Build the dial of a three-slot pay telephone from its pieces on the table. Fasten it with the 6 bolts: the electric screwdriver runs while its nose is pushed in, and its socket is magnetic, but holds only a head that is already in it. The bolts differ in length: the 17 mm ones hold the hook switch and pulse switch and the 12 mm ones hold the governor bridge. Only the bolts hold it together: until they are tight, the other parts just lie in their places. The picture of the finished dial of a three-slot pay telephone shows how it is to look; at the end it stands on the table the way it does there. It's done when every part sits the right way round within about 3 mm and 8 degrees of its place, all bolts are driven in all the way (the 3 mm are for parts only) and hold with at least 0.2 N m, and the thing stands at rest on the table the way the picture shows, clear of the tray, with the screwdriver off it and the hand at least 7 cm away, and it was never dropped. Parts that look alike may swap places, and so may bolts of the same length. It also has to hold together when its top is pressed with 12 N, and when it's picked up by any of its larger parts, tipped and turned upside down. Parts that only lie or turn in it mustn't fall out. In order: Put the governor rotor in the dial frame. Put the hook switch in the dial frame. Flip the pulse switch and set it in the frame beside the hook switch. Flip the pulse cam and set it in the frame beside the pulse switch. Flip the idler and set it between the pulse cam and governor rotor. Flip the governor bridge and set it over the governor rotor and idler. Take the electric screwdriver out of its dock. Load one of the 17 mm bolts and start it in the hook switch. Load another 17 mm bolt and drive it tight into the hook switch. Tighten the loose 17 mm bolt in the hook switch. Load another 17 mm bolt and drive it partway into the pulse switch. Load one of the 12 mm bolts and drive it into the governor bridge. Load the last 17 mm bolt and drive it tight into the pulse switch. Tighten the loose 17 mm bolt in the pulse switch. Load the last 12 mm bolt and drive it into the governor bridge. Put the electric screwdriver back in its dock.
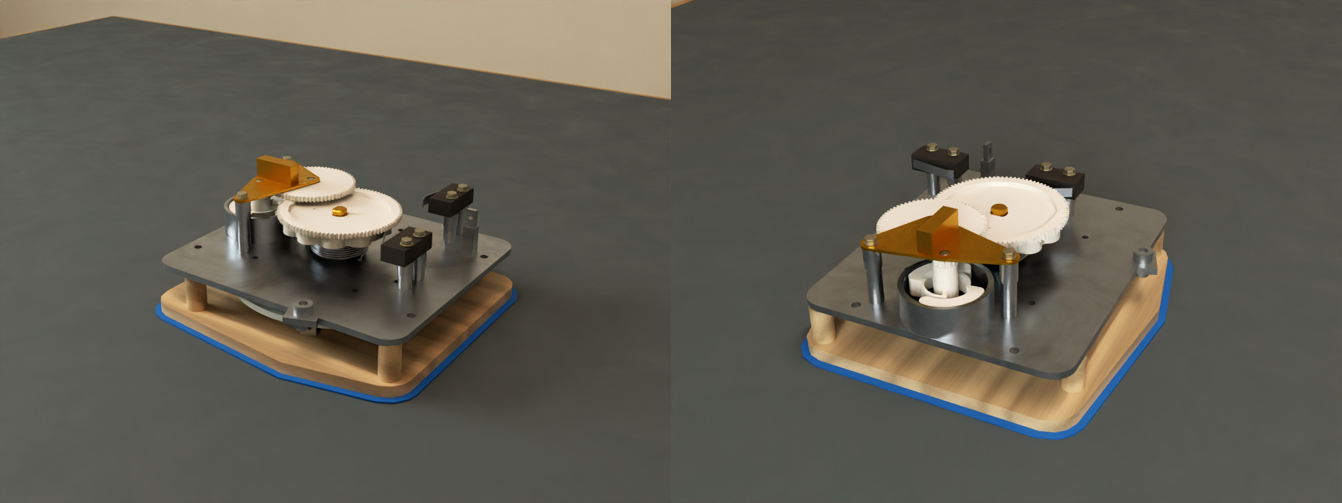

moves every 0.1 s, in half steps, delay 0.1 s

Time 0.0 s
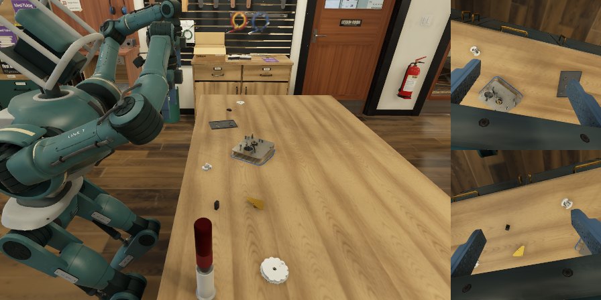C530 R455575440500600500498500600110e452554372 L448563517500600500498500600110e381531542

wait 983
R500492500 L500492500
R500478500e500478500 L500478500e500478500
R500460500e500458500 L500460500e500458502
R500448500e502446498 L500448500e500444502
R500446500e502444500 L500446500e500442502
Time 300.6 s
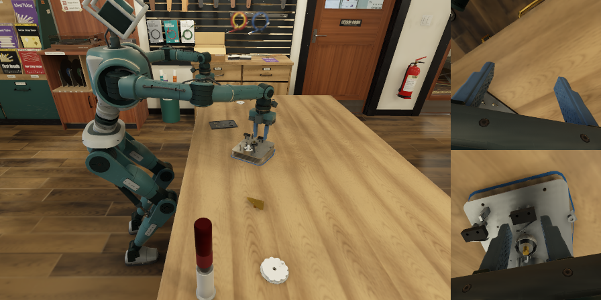C530 R539636514499600500586501449038e477572473 L470625624500600500568500573082e408572666

R482450495500496500500 L589494487500472500500
R467444493500494500500 L591492487500470498500
R455442489500492500500 L591494487502470498500
R445442486500492500500 L591496487502470498500e565490439
R441444485500490502500e478472444 L581500488500474498500
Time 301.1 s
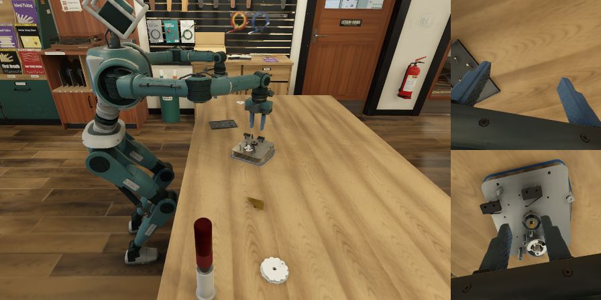C530 R533623512500600500588500452038e475565464 L492623620499600500548501588086e425572654

R436444483500490502500 L563508491500480498500e544496450
R432446483500490502500 L544516497500486500500
R430436483500488500500 L530512498502490498500
R428442484500488502500 L514518499
R433442485500490502500 L508514499
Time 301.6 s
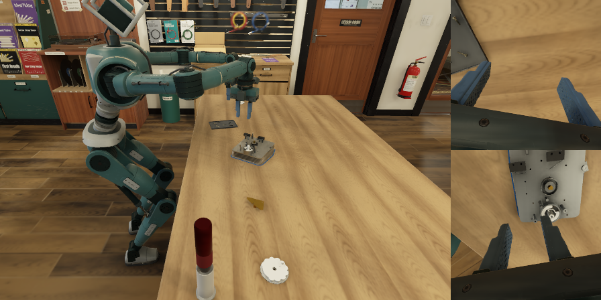C530 R516608508501600500592499461038e468557450 L507625618499600500532500595086e436571642

R433444487500490502500
R433444485500490502500
R441450487500490502500
R453460490500492502500
R467472495500494502500
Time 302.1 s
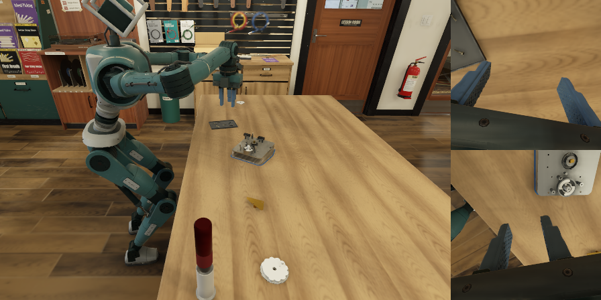C530 R499593504500600500595500469038e462553440 L508627618500600500532500595086e437572642

R480482496
R490490497498498500500
hold
R498500500
hold
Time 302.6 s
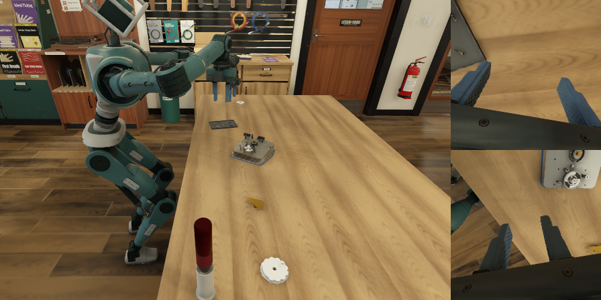C530 R494589503500600499596500472038e460552438 L508627618500600500532500595086e437572642

hold
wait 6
B500498499
B499493496
B498487492
L500500498 B498482488
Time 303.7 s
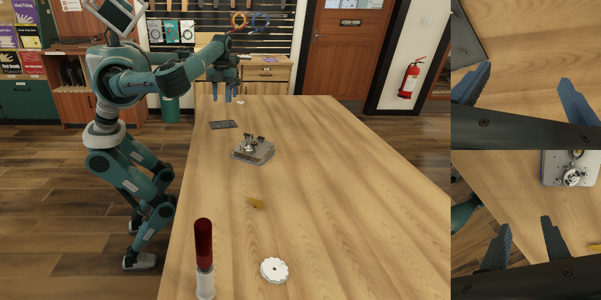C530 R494589501500600499596500472038e460552437 L509627616500600500532500595086e437572641

B497477486
B497472483
B496469481
B495466479
B495464478
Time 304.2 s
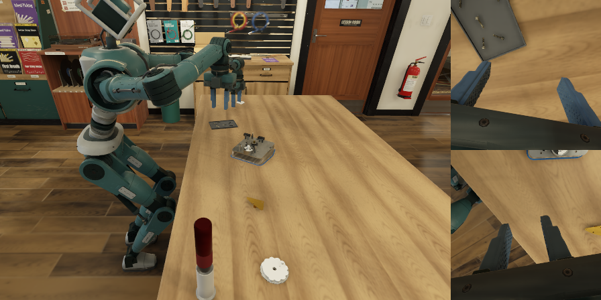C530 R493589480500600499594500466038e455552420 L514627594500600500538500593086e444572625

B495462477
B495462476
B495462476
B495463477
B495465479
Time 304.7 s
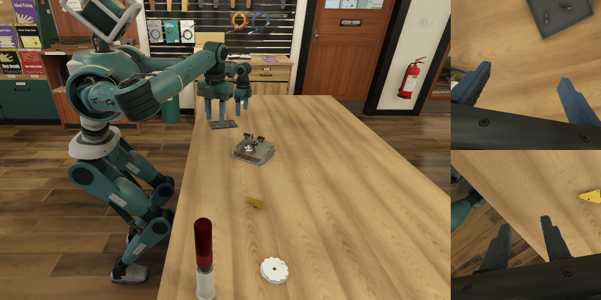C530 R489589450500600499591500458038e447552394 L520627562500600500546500589086e452572599

B495468480
B496472482
B497476485
B498481488
B498486491
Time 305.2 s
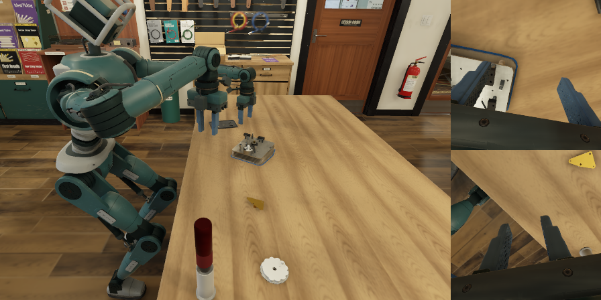C530 R485589428500600499588500452038e438552373 L523627538500600501551499586086e458572577

B499491494
hold
B501497498
B501493496
B501486492
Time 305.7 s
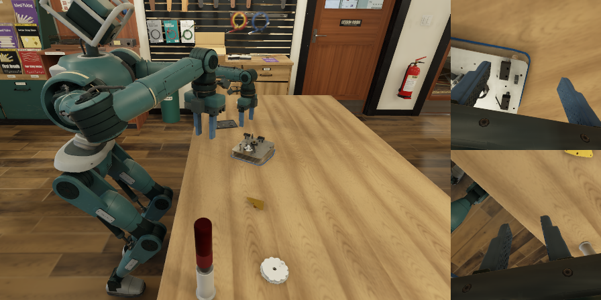C530 R483589423500600499587500451038e435552368 L523627532500600500553500585086e459572571

B502480488
B502475485
B503472483
B503468482
B503465480
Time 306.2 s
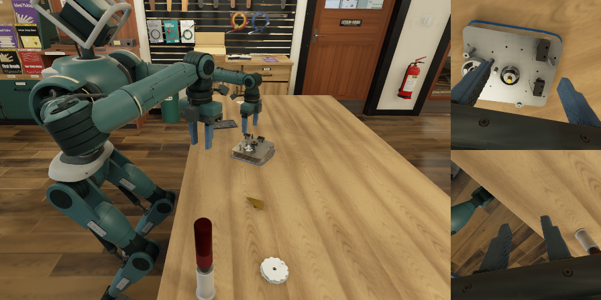C530 R481589406500600499585500447038e431552355 L527627513500600500557500582086e464572557

B503463478
B504462477
B504462477
B504462477
B503463478
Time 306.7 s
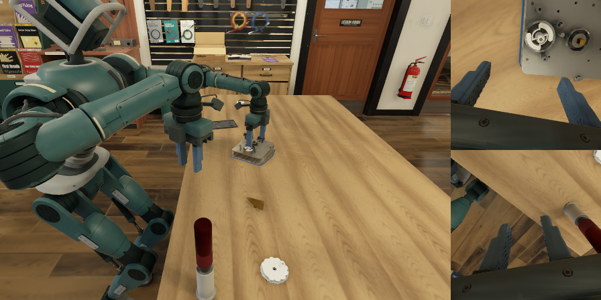C530 R476589378500600499580500440038e423552332 L530627481500600500563500578086e471572531

B503465479
B503469481
B503472483
B502476485
B502480488
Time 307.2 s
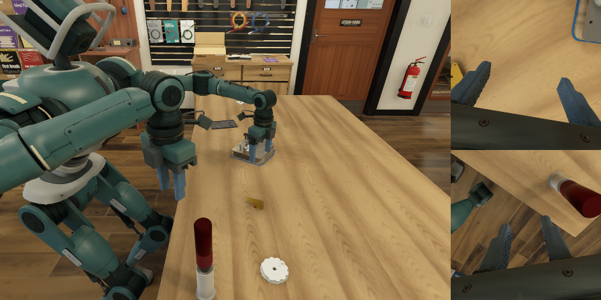C530 R470589354500600499576500435038e413552311 L531627453500600500568500573086e476572506

B501486491
B501491495
hold
B501497498
B503493495
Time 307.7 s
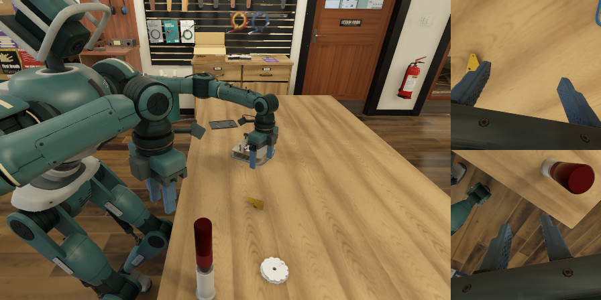C530 R467589347500600499574500433038e408552304 L531627444500600501570500571086e477572497

B505486491
R500502496502500500500 B507479487
B508474484
B510471482
B511468480
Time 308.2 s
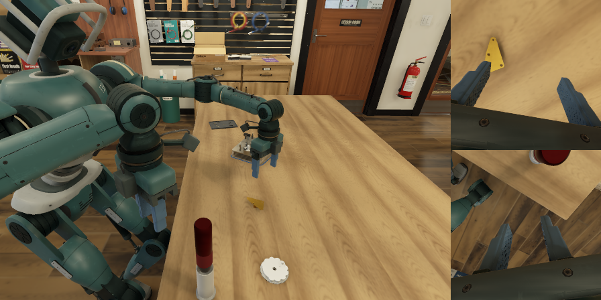C530 R465589333500600500571500430038e405552294 L532627428500600500573500568086e480572485

B511465478
B512462476
B512461476
B513462476
B512463476
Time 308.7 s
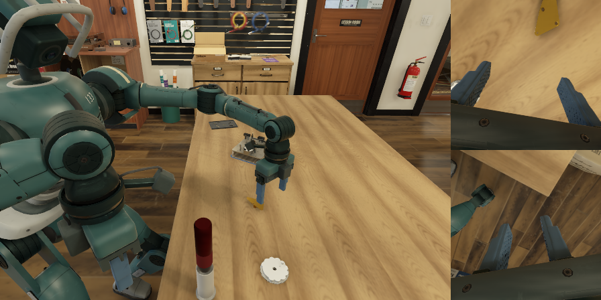C530 R458589306500600500565500424038e395552273 L533627395500600500578500562086e485572457

B512464477
B510467479
B510470481
B508474483
B507479487
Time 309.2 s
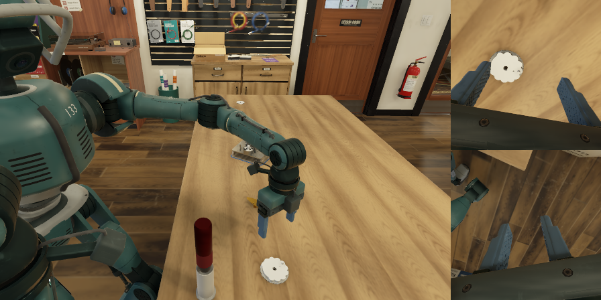C530 R449589282500600500559500419038e384552253 L531627365500600500583500556086e489572430

B505485490
B504490494
hold
hold
hold
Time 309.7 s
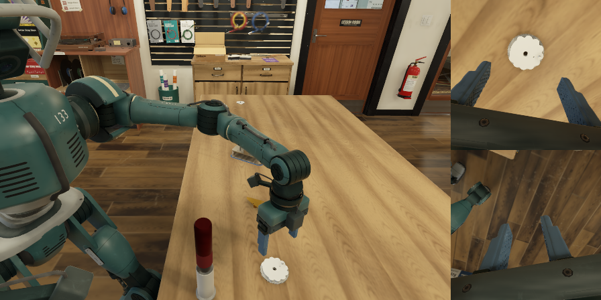C530 R446589274500600500557500418038e379552245 L530627355500600501584499554086e489572418

hold
hold
hold
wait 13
L500502500
L500508500
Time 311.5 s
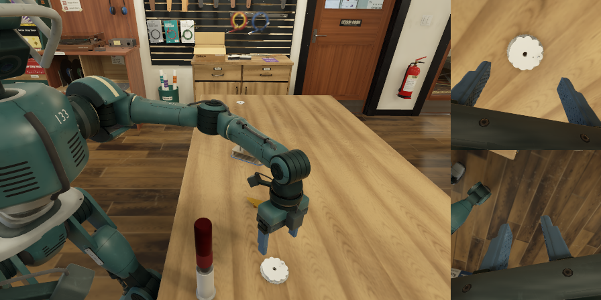C530 R446589274500600500557500418038e379552246 L530627355500600500584500554086e489572419

L500514500
L500524500
L502532500
L502542498
L502544498
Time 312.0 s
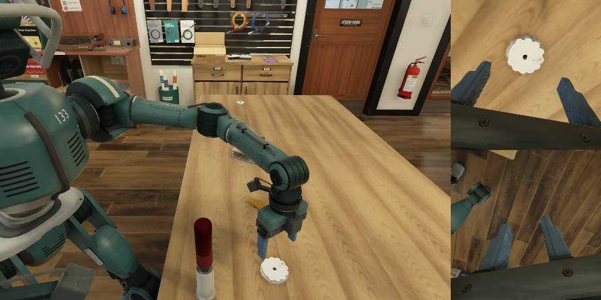C530 R446589274500600500557500418038e379552246 L530631355500600500584500554086e489575418

L500540498
L500530500
L500520500
L502512500
hold
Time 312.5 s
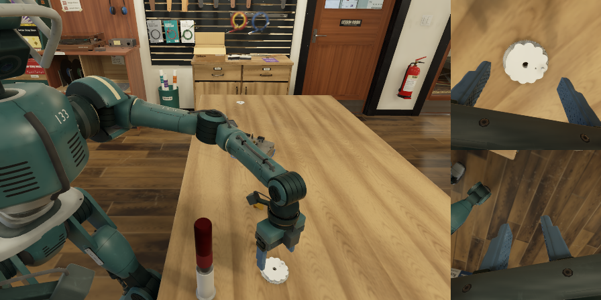C530 R446589274500600500557500418038e379552246 L530640355500600500584500554086e488579417

hold
hold
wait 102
L500504500
L500510500
L500520500
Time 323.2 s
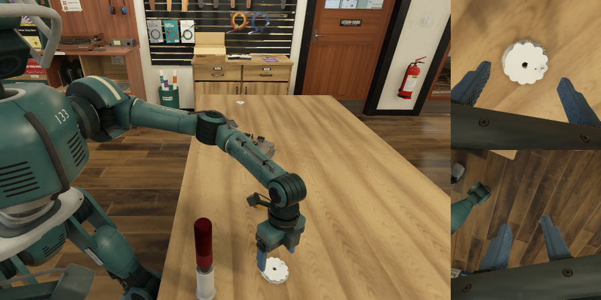C530 R446589274500600500557500418038e379552246 L530641355500600500584500554086e488579417

L500532498498500500500
L500536498
L500530498
L500524498
L502522500
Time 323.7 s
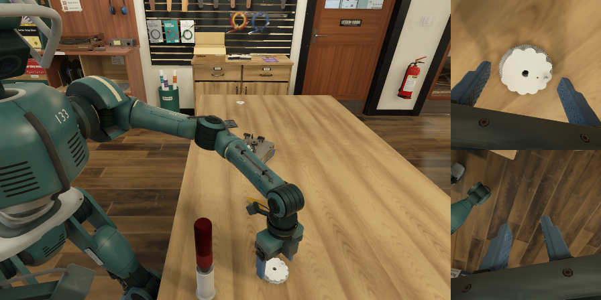C530 R446589274500600500557500418038e379552246 L530649355500600500584500554086e488583416

L502518500
L500514502
L500508500
hold
hold
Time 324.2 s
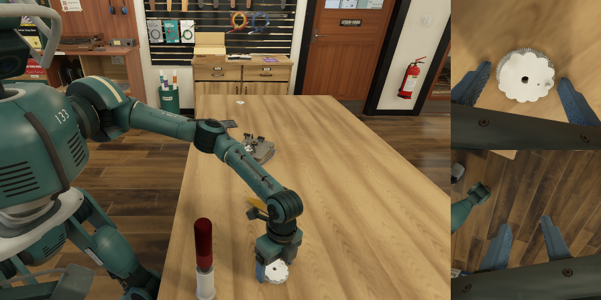C530 R446589274500600500557500418038e379552246 L531652355500600500584500554086e487585415

L500500500500500500460
L500500500500500500460
L500500500500500500460
L500498500500500500460
L500498500500500500490
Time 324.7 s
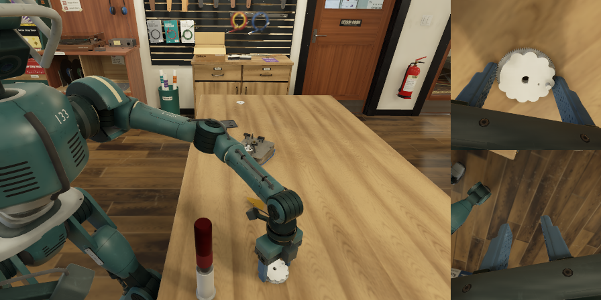C530 R446589274500600500557500418038e379552246 L531652355500600500584500554072e487585415

L500500500500500500490
L500500500500500500490
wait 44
R500500500500500500540
R502498504502498498540 L500496500
R505498508506492496540 L500492500
R511494515513484491539 L500482500
R518492525521476486500 L500472500e504480504
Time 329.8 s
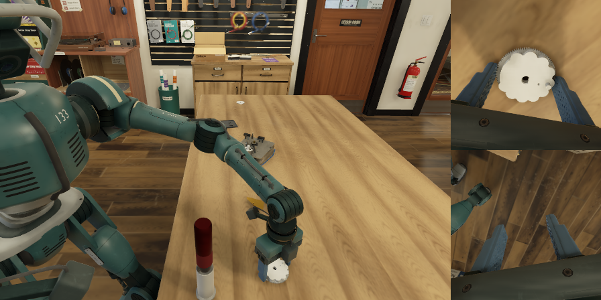C530 R447589275501600502559501419056e379552245 L531652354500600500584500554072e487585415

R525488536529466480500 L496458498498500502500
R530484548534458473500 L492444495494502502500
R532482552536454467500 L485434491490504505500
R534480549535456463500 L479422488485506507500
R532480550535458459500 L471416482477508510500
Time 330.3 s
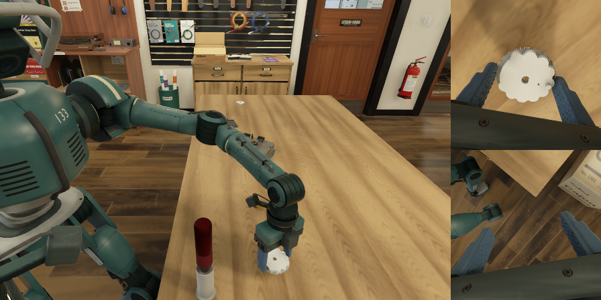C530 R453586285515594530582504443086e377556244 L529640353499600496585503553072e488579419

R532476552535458455500 L464410479471508512500
R534474551532458451500 L460406477467510515500e503478538
R536474549530462447500 L458406475465512515500
R534474549530464444500 L456406473463512513500
R532472550529468440500e498538500 L452408472461512513500
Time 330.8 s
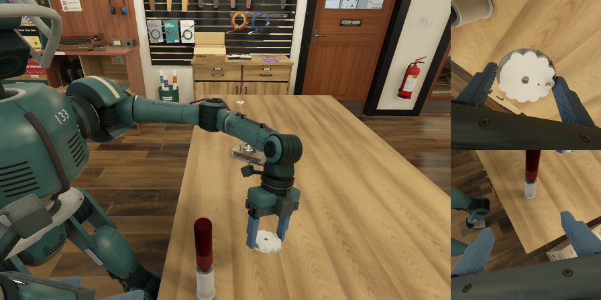C530 R462580298532570564595480475086e376565243 L520616348487595471588525542072e489574428

R532472550527472438500 L452412472461512513500
R534472549525476436500 L452416472459512513500
R532474546525480438500 L449418470455510514500
R529472542523486440500 L443416468451510514500
R525474536520490444500 L437416465445512512500
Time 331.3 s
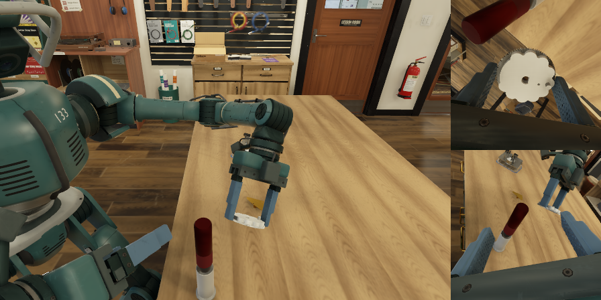C530 R471572311542531586575436486086e378577244 L507593340473576441587546520072e488575436

R521478532516494451500 L433418463439512513500
R518484523513496463500 L431428463435510513500e486554523
R511490515510498475500e515530511 L427438464433508511500
R505494510505498488500 L431452465437506511500
L442462472444506508500
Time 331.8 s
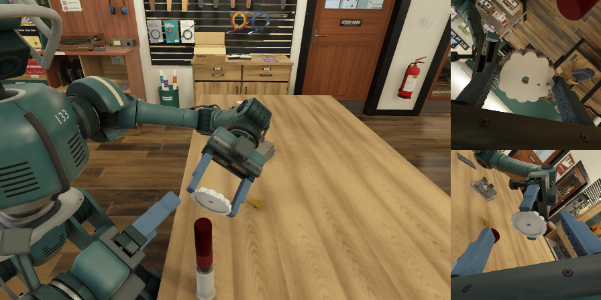C530 R476567318543501590547414479086e383590248 L490574331461533414582555484072e485587441

L458476479458504507500
R500502500500500500500 L473486486472502504500
L485494493484500503500
R500500500 L494498498
hold
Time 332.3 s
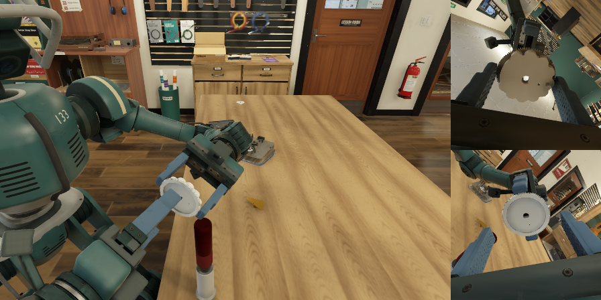C530 R476567318543500590545413479086e384590249 L480567326457501409578550464072e480601439

hold
hold
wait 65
R502500504
R505500508
R509502515502500500500
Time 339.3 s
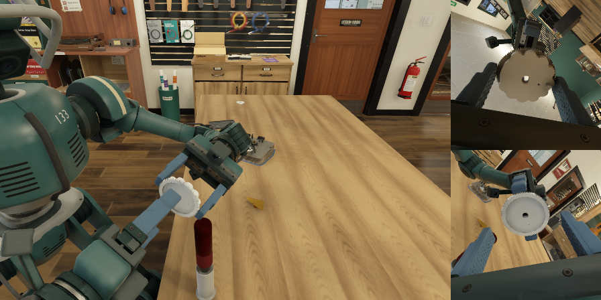C530 R476567319543500590545413479086e384590249 L479567326458500409578550463072e480601439

R512504523
R512504525
R512500525
R510500521
R510500519
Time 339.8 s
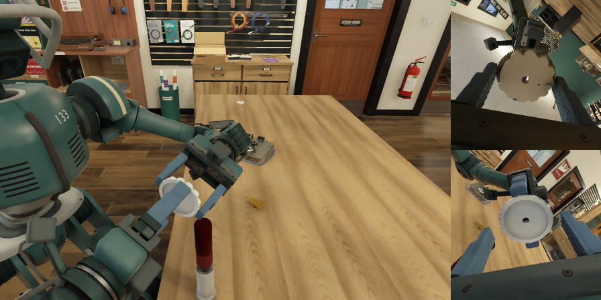C530 R479567324543499590545414478086e388591250 L479567326458500409578550463072e480601439

R507500513
R505500508
hold
hold
R500500500500500502460
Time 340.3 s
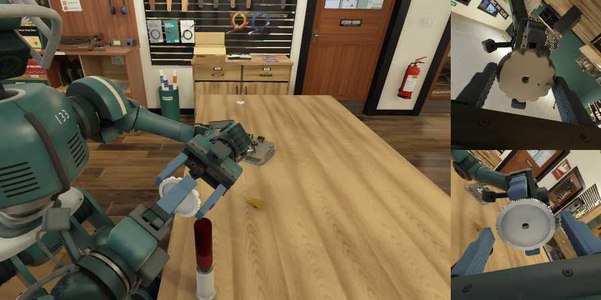C530 R480567327543499590545414478086e390591251 L479567326458500409578550463072e480601439

R500500500500500502460
R500500500500500500460
R500500500500500498490
R500500500500500500490
R500500500500500500490
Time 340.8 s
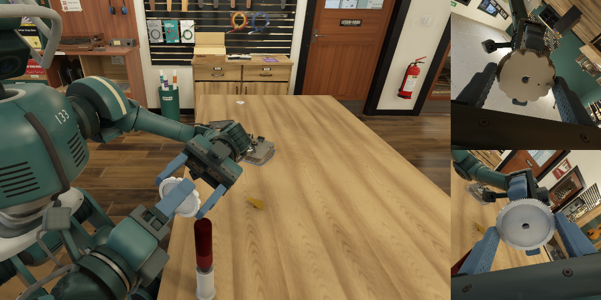C530 R480567327543499590546414478072e390591251 L479567326458500409578550463072e480601439

hold
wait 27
L500500500500500500515
hold
hold
hold
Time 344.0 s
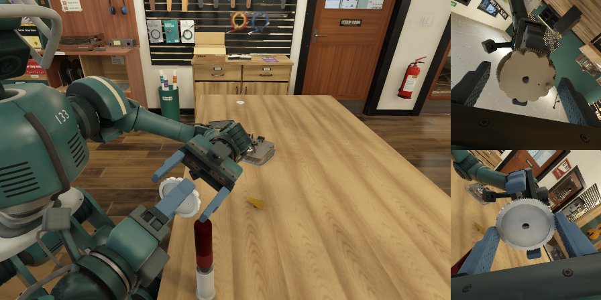C530 R480567327543499590546414478072e390591251 L479567326458500409578550464087e480601439

L502500502
L504500506
L507500515
L512500525
L517502537
L522508548506500498500
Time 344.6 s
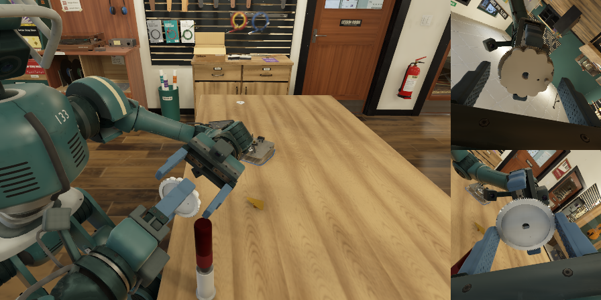C530 R480567327543499590546414478072e390591251 L481567329458500409578550464087e479601442

R498504496498500504500 L524518556513500493500e494478547
R493510490497500512500 L523530560523500488500
R486518481492502525500 L521548563533502483500
R482528469487504537500 L521566567546502478500
R475536460482508548500 L523576568556500474500
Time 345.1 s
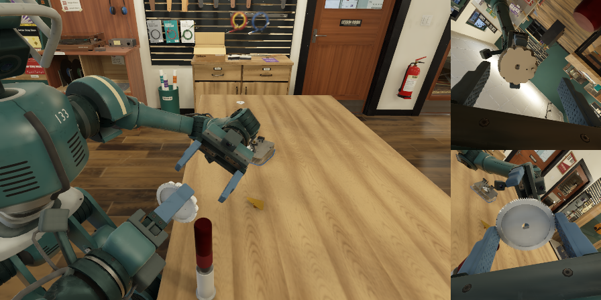C530 R479570325543506590553418480072e388588250 L487574343458517411582549471087e478596453

R470544454478510556500 L523580566560500471500
R468546450477514560500 L521582567562500471500
R466550447475518562500 L522582571564500471500
R464550445475522562500 L522582575564500469500
R463548443474526558500 L522578577564500469500e504468506
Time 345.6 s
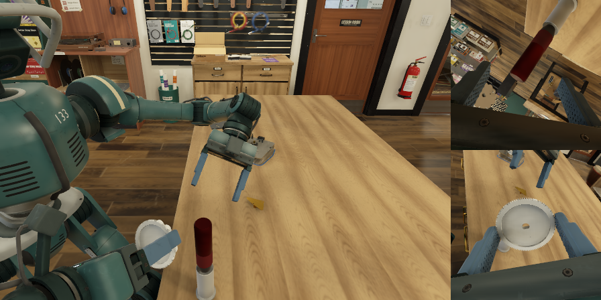C530 R471581313540543581585449485072e380573244 L492594361469569434593537494087e478585460

R465546443474528554500 L520576573562500471500
R463548441472532554500 L522572573560500471500
R461548441470536553500 L521570567556500474500
R461544441468540549500e494466500 L518562555546500478500
R461542441467542545500 L513552541535500483500
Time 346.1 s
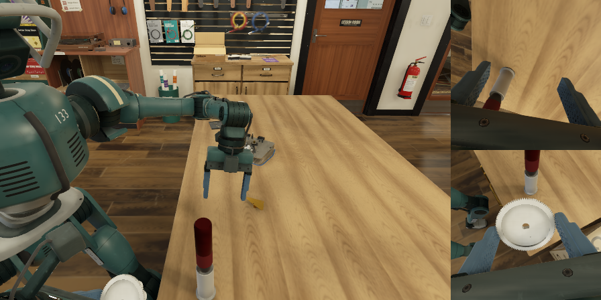C530 R462593298528578556594489467072e376564243 L498614380491598481599510508087e479580460

R463542441465544543500 L508542527523500490500
R463544439463546539500 L503532516514500495500
R463542439463546535500 L503520508
R464542445464542529500 L500512502
R470538456470534522500 L500504500
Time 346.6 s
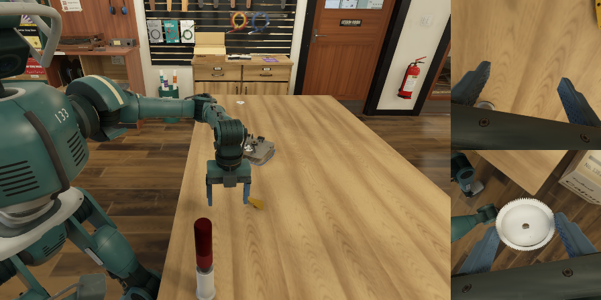C530 R452604282511597520574505433072e376559244 L500624387500600500600500509087e480581459

R477536468477526516500e506492504
R484530479485518511500 Le502498500
R491524489492510507500
R498516494496504502500
R500512498
